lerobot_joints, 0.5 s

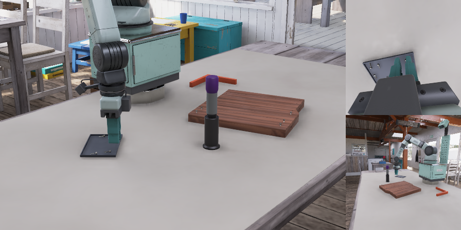R joints 65 58 20 102 -41 27 -53, 309 -400 47, 0 -1 -100, 60 -80 1, 13. Camera 1287 -1265 583, -62 70 -34, 75 66 -1
{"j1.pos": 65.3, "j2.pos": 57.9, "j3.pos": 20.5, "j4.pos": 102.3, "j5.pos": -41.3, "j6.pos": 27.0, "j7.pos": -53.2, "grip.pos": 14}

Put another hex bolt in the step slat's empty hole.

{"j1.pos": 54.4, "j2.pos": 56.7, "j3.pos": 12.2, "j4.pos": 101.3, "j5.pos": -44.2, "j6.pos": 31.2, "j7.pos": -45.1, "grip.pos": 23}
